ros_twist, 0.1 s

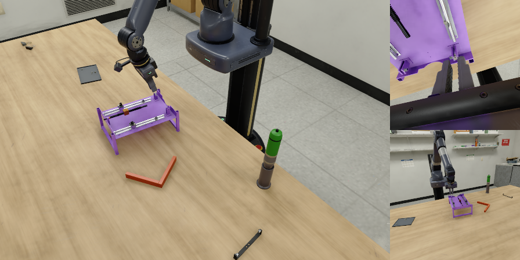R 438 72 138, -27 3 -96, -12 -99 0, 12. Base. Camera 935 978 842, -46 -58 -67, -79 61 1

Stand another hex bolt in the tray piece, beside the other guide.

twist: {linear: {x: 0.000, y: 0.000, z: 0.000}, angular: {x: 0.00, y: 0.00, z: 0.00}}
gripper: {position: 0.012}
cmd_vel: {linear: {x: 0.000, y: 0.000}, angular: {z: 0.00}}
